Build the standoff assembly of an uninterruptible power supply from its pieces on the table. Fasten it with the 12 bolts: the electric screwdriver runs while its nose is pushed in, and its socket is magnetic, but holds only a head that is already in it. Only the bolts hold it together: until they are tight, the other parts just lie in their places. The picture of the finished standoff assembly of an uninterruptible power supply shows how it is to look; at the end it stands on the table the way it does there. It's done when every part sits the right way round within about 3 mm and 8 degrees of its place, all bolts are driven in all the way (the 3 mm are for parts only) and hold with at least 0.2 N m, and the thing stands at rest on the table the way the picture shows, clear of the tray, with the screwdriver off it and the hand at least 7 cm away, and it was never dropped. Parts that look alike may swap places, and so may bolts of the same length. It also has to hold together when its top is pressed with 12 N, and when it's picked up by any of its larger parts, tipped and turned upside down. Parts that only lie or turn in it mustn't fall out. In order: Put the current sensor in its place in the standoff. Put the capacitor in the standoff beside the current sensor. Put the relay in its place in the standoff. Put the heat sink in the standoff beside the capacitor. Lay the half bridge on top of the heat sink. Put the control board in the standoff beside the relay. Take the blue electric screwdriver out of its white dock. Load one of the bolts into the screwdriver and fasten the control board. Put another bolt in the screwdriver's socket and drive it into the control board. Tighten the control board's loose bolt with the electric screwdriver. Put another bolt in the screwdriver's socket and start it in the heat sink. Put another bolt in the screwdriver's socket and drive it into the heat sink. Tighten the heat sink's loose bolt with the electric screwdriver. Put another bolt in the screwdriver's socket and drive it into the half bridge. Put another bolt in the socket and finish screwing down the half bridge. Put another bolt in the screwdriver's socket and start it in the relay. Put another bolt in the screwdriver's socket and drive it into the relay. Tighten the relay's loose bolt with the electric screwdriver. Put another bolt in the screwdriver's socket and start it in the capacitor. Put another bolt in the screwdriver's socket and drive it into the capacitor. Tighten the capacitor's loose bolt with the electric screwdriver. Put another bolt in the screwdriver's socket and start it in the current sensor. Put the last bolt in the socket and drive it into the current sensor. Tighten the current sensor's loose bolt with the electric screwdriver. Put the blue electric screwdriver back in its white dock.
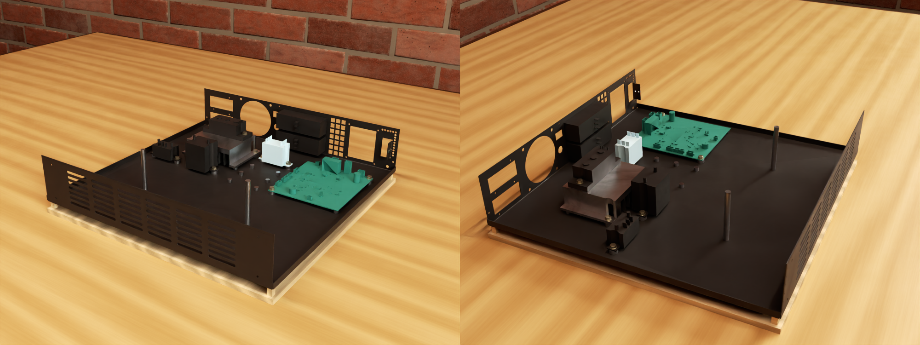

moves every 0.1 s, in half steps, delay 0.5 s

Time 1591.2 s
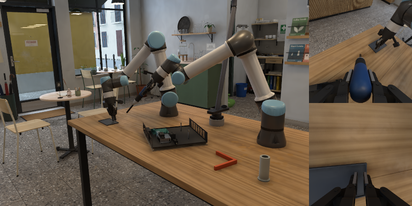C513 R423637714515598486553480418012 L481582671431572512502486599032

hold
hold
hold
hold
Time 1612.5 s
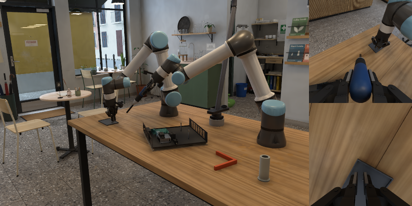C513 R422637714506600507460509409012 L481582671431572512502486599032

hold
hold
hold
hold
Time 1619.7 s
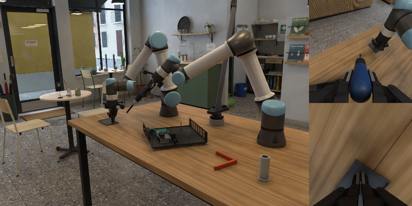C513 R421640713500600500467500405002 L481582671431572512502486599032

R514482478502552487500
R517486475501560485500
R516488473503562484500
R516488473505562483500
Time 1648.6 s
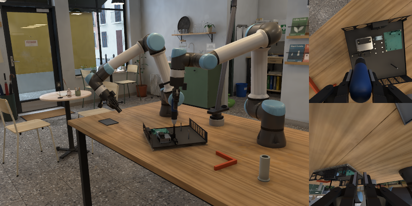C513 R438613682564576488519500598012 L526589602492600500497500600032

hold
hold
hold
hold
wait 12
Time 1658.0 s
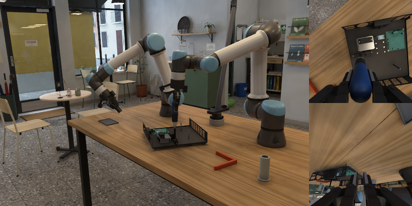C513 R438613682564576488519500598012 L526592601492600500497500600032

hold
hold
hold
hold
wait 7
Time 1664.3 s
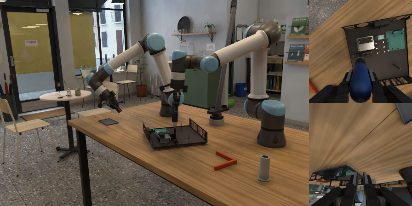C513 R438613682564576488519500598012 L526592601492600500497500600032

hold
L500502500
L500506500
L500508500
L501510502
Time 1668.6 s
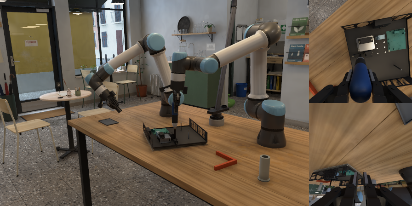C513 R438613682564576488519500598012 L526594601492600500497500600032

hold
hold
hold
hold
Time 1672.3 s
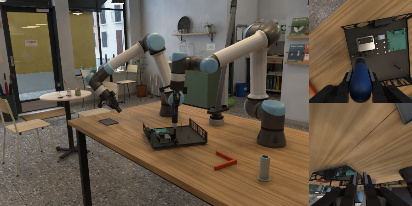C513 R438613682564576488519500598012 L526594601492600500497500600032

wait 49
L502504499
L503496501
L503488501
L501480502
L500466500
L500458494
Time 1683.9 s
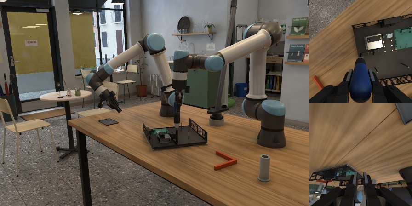C513 R438613682564576488519500598012 L528591590492600500497500600032

L501500504
L499502504
L496502501
L497500499
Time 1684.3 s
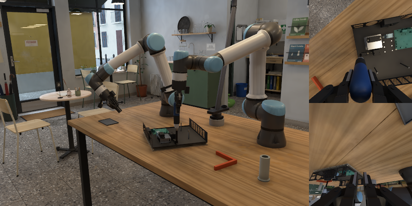C513 R438613682564576488519500598012 L528592591492600500497500600032

L501500497
L502502499
L501504502
L501508502
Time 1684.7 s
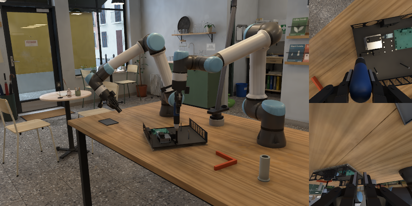C513 R438613682564576488519500598012 L528592591493600499497501600032

L500510500
L500510500
L500510500
hold
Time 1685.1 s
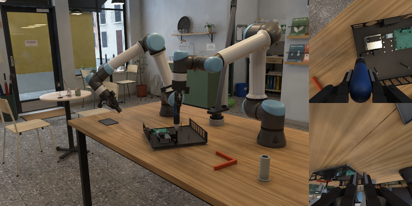C513 R438613682564576488519500598012 L528592591492600500497500600032

L500506500
hold
L500506500
hold
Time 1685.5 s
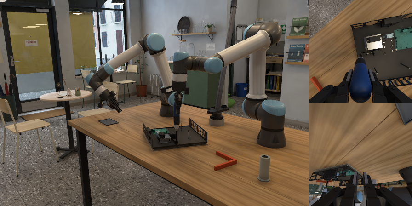C513 R438613682564576488519500598012 L528593591492600499497500600032

L500508500
hold
hold
hold
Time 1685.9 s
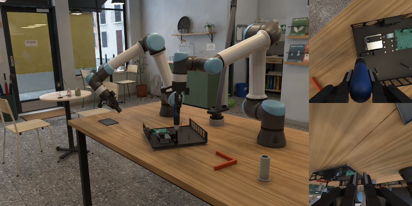C513 R438613682564576488519500598012 L528594591492600500497500600032

hold
hold
L500508500
hold
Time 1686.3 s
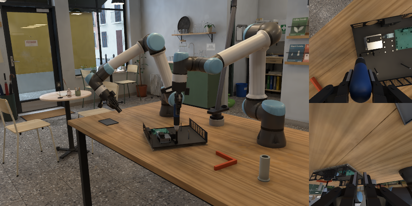C513 R438613682564576488519500598012 L528594591492600500497500600032

hold
hold
hold
hold
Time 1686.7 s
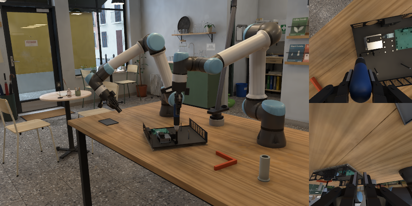C513 R438613682564576488519500598012 L528594591492600500497500600032

hold
hold
hold
hold
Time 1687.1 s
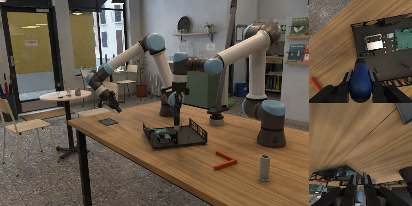C513 R438613682564576488519500598012 L528594591492600500496500600032

hold
hold
hold
hold
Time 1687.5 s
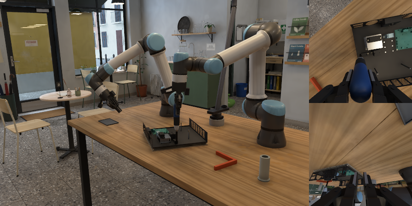C513 R438613682564576488519500598012 L528594591492600500497500600032

hold
hold
hold
hold
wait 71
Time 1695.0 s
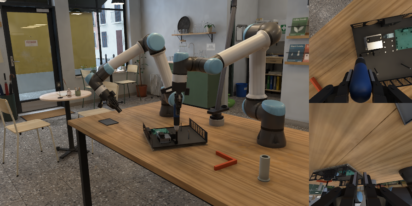C513 R438613682564576488519500598012 L528594591492600500497500600032

hold
hold
hold
hold
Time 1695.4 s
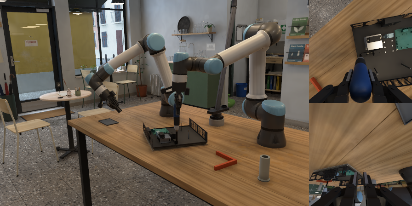C513 R438613682564576488519500598012 L528594591492600500497500600032

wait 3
L500500500
L500492500
L500484500
L502476499
L503462497500498500500
L506456492
L515456482500494500500
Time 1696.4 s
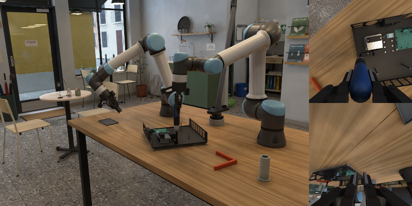C513 R438613682564576488519500598012 L528594591492600500497500600032

L525462470500486500500
L537470455500480500500
L552476442501474497500
L561482432501470497500
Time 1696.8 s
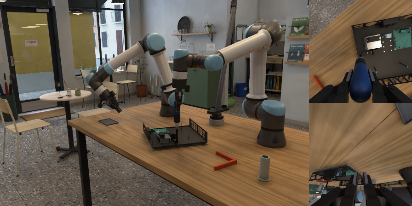C513 R438613682564576488519500598012 L528589591492600500497500600032

L566484424499466498500
L570484422499466498500
L571484424499466498500
L569486425499466496500
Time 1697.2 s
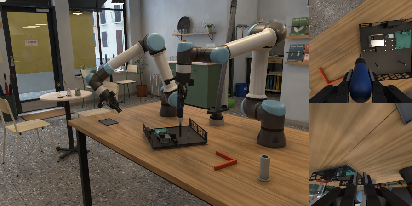C513 R438613682564576487519500598012 L534581584492600499487500599032

L570484422497464497500
L570484422499464498500
L568484423499466498500
L568486423499466498500
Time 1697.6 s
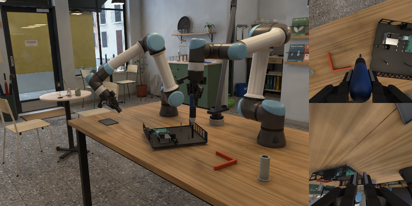C513 R438613682564576487519500598012 L548578568493600499463499593032

L570484420497466499500
L568486423497466499500
L566484424497466499500
L568484421497466499500
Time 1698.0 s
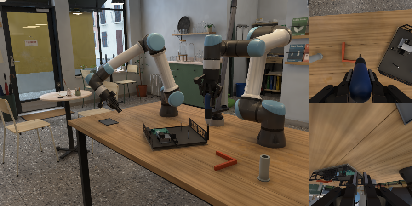C513 R438613682564576487519500598012 L564575551494600497440499580032

L566486424499466498500
L568486423499464498500
L569486425497466499500
L564490429497470499500
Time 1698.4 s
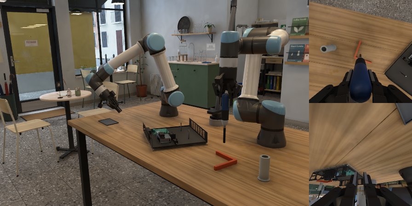C513 R438613682564576487519500598012 L579572535495600495421499562032

L553496439497472499500
L540502452497478499500
L530506466497486499500
L516508480500492500500
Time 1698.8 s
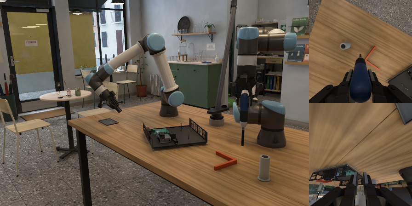C513 R438613682564576487519500598012 L594569518497600494408499539032

L506508492500496500500
hold
hold
hold
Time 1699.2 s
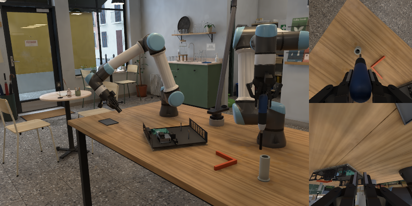C513 R438613682564576487519500598012 L607568504498600493402500519032

hold
hold
hold
hold
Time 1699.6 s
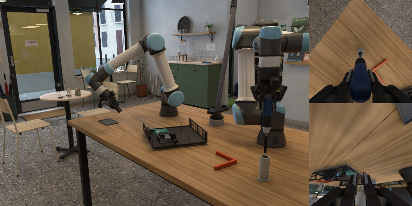C513 R438613682564576488519500598012 L609570502499600492401500515032

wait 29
L500500500
L500502500
L499508498
L499514498
L500524500
L501534502
L500544500
L500552500
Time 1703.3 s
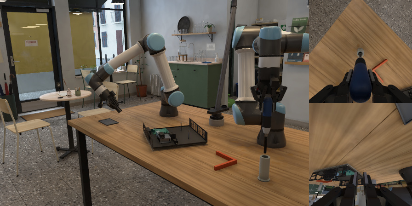C513 R438613682564576488519500598012 L609570502499600492401500515032

L500556500
L500556500
L500550500
L500538500
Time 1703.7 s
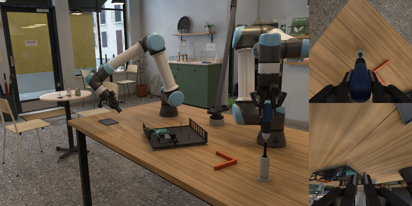C513 R438613682564576488519500598012 L609577501499600493401500515032

L501530502
L501522502
L500514500
L498508501
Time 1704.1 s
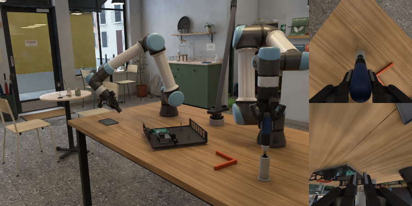C513 R438613682564576488519500598012 L609590501499600493401500515032

L499506503
hold
hold
hold
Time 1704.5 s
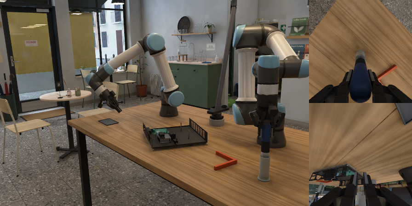C513 R438613682564576488519500598012 L609596501499600491401500515032

L499500503
hold
hold
hold
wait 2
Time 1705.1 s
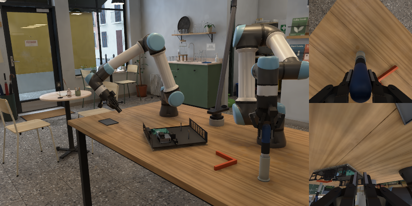C513 R438613682564576488519500598012 L609597501499600491401500515032

hold
L499502503503500501518
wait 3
L500498500
L500492500
L500482500500500500504
L501468502
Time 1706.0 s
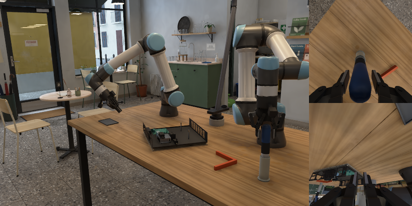C513 R438613682564576488519500598012 L609598501499600491401500515050

L500452500500500500509
L500434500
L500422500502500499506
L500416500
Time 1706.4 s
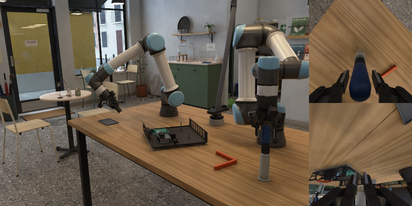C513 R438613682564576488519500598012 L608597501499600492401500515050

L502422499502500499503
L500432500
L500446500
L499462498
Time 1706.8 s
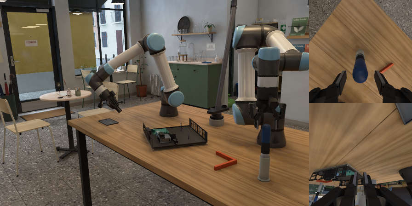C513 R438613682564576488519500598012 L609587501499600492401500515060

L499480498
L500492500
L500498500500500500504
hold
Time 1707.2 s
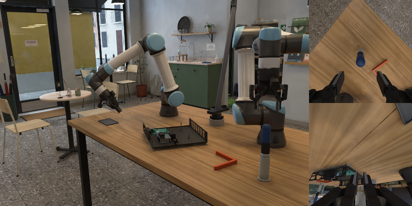C513 R438613682564576488519500598012 L609569502499600492401500515069

L500500500500500500496
hold
hold
hold
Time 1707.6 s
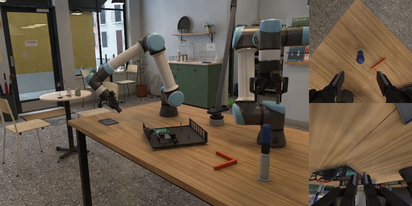C513 R438613682564576488519500598012 L609564501499600492401500515069

hold
hold
hold
hold
